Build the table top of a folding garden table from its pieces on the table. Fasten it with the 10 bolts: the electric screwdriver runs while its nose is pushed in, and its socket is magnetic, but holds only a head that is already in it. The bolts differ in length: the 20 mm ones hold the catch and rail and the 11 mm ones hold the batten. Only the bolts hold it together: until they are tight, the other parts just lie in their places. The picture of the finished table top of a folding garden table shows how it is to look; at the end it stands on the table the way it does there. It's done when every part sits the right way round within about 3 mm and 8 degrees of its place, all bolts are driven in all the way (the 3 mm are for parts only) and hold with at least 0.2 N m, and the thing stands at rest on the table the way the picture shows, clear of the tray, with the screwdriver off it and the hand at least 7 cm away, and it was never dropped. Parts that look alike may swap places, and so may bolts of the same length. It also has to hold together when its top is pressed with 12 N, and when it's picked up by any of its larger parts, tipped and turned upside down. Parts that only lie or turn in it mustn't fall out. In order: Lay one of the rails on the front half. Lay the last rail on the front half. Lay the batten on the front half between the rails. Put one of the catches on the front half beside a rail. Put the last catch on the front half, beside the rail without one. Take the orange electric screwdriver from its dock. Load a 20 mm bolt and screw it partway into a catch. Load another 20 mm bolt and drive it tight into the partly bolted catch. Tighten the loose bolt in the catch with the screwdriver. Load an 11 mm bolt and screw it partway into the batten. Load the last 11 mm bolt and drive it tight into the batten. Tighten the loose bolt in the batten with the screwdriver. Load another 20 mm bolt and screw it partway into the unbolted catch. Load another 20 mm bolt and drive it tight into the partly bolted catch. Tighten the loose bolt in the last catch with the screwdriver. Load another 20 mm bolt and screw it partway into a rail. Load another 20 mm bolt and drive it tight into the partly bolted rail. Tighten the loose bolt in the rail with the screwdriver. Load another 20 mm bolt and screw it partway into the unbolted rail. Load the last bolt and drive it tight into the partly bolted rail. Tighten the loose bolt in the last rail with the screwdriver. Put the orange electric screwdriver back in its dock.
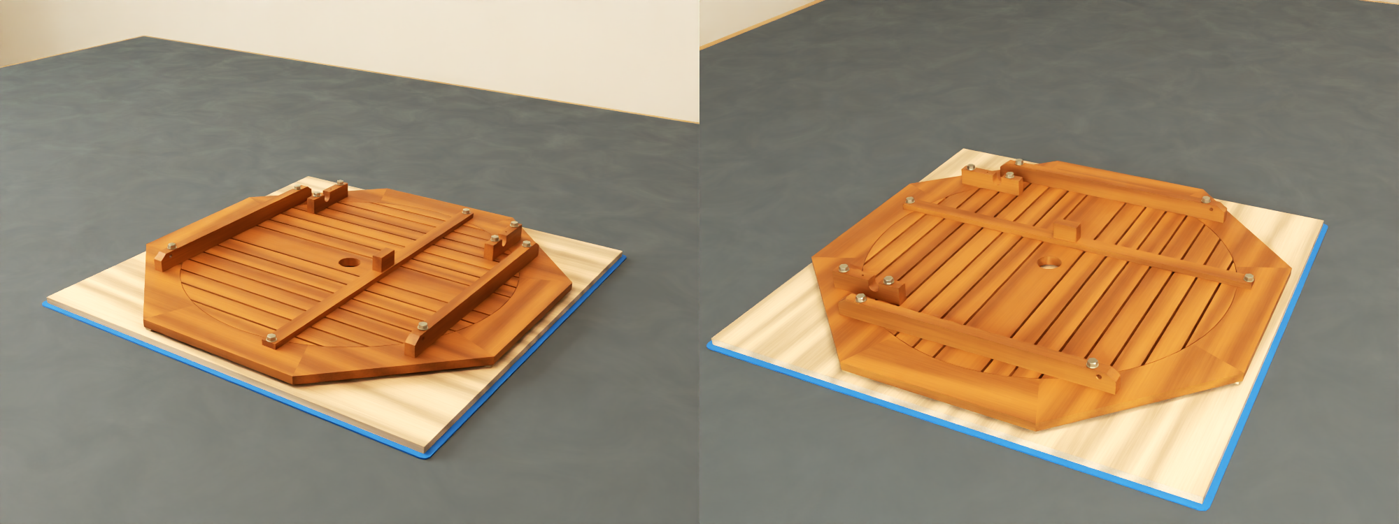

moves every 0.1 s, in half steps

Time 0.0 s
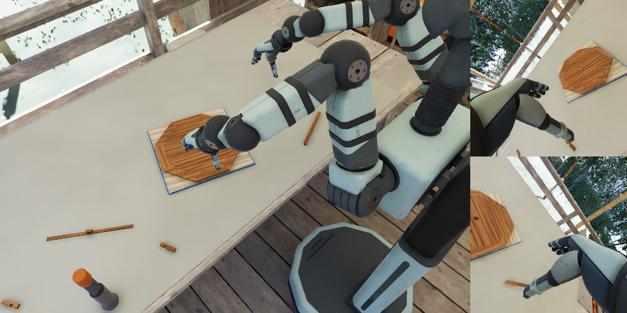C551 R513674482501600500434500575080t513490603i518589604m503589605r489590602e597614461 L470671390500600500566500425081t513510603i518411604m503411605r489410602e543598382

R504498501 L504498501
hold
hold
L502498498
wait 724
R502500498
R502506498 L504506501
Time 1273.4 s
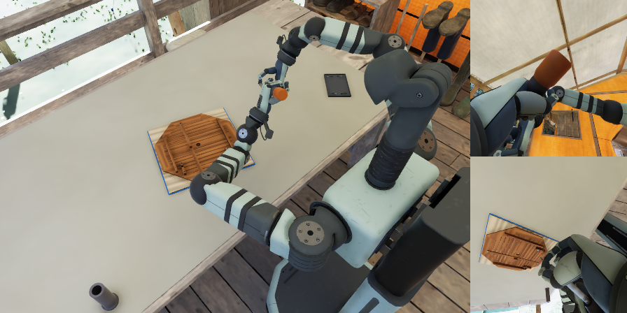C551 R509693484407532483536587467000t515532590i516544592m506537558r492534552e604652470 L531672457593483534532584456000t529447587i517469558m505470557r492472552e470690376

hold
Lm500490492
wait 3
Li501493488
Lr499491491
Lm501490492
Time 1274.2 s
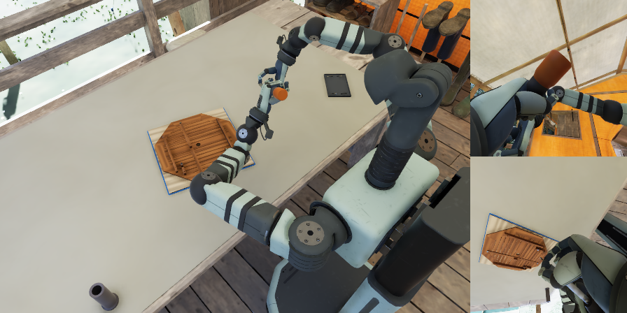C551 R509693484407532483536587467000t515532590i516544592m506537558r492534552e604652470 L531672457593483534532584456000t529447587i517469558m504470557r492472552e470690376

hold
hold
hold
hold
hold
Lm500490492
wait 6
Lr500490492
R500500500
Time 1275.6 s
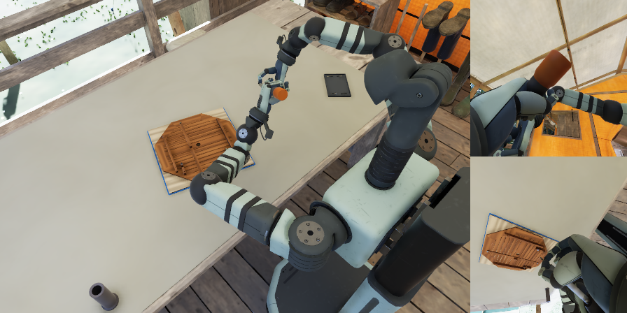C551 R509693484407532483536587467000t515532590i516544592m506537558r492534552e604652470 L531672457593483534532584456000t529447587i517469558m505470557r492472552e470690376

R498502504
hold
hold
Lm499490492
hold
hold
Lm500490492
hold
hold
hold
hold
hold
Lr499491492
Lm501490492
hold
hold
hold
hold
hold
Lm500490492
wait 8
Lm499490492
hold
hold
Lm500490492
hold
hold
hold
hold
hold
hold
Lm501490492
hold
hold
hold
hold
hold
hold
Lm500490492
hold
Li502493487
hold
hold
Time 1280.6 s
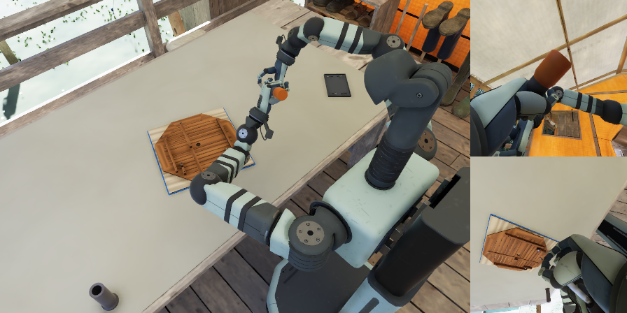C551 R508694484407532483536587467000t515532590i516544592m506537558r492534552e603652470 L531672457593483534532584456000t529447587i517469558m505470557r492472552e470690376

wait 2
R500498498500500502500
R501498496498502502500 Li501493488
R503498494498502504500 Lm499490492
R501498494497504508500
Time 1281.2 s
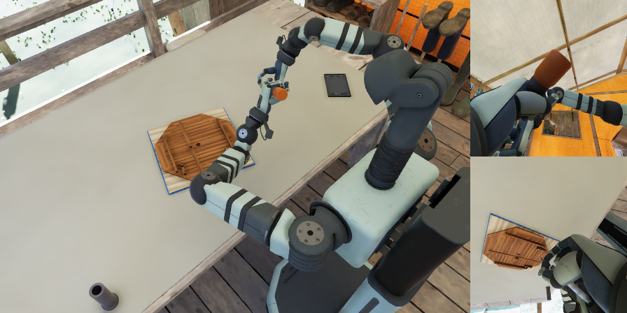C551 R508694484406530483534587465000t515532590i516544591m506537558r492534552e605653470 L531672457593483534532584456000t529447587i517469558m505470557r492472552e470690376

R501500494496506512500
R503498494497506510500
R502498496497504506500
R501498496
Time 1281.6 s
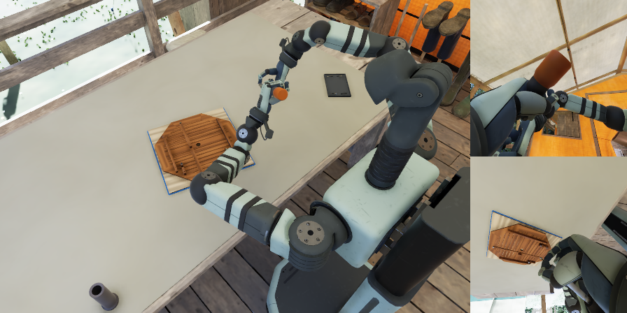C551 R508693484404524487527588462000t515532590i516544591m506537558r492534552e609657472 L531672457593483534532584456000t529447587i517469558m504470557r492472552e470690376

R501500494
Lm501490492
R502498496
R502496496
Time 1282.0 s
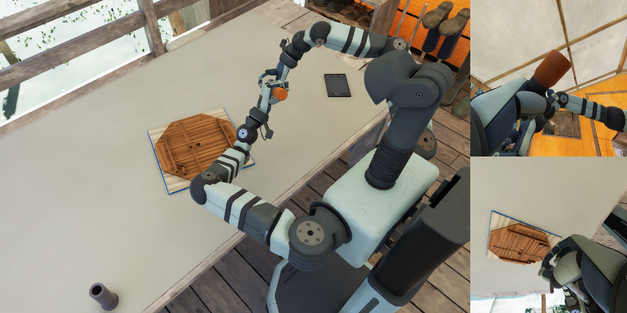C551 R509693484404524486527588462000t515532590i516544591m506537558r492534552e609657472 L531672457593483534532584456000t529447587i517469558m505470557r492472552e470690376

R501496494 Li501493488
hold
hold
R501498496
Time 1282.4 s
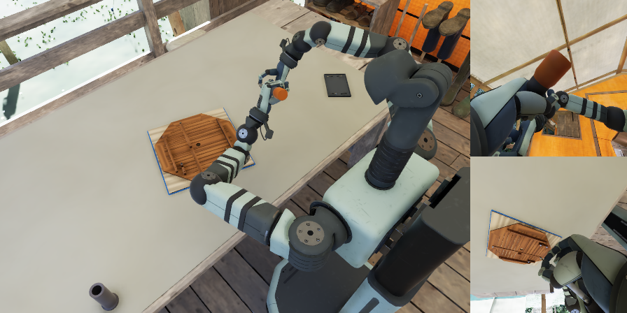C551 R509693483404524486527588462000t515532590i516544591m506537558r492534552e610657472 L531672457593483534532584456000t529447587i517469558m505470557r492472552e470690376

hold
hold
hold
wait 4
Lm499490493
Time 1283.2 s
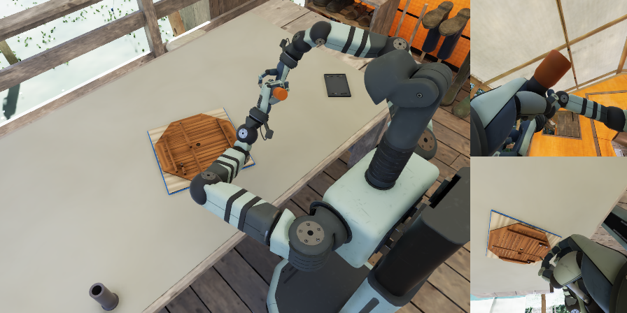C551 R509693483404524486527588462000t515532590i516544592m506537558r492534552e610657472 L531672457593483534532584456000t529447587i517469558m505470557r492472552e470690376

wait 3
Lm500491491
hold
hold
Lm501491491
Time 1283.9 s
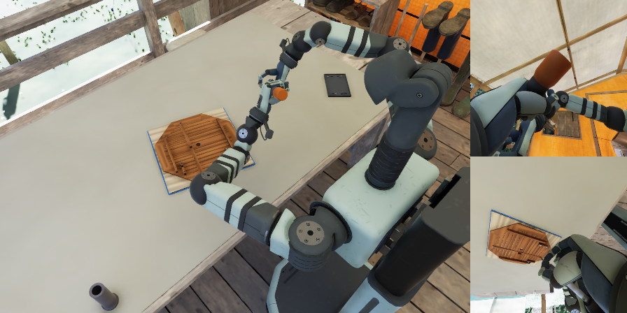C551 R509693483404524486527588462000t515532590i516544591m506537558r492534552e610657472 L531672457593483534532584456000t529447587i517469558m504469558r492472552e470690376

hold
Lm501491490
Lm500491490r499490493
hold
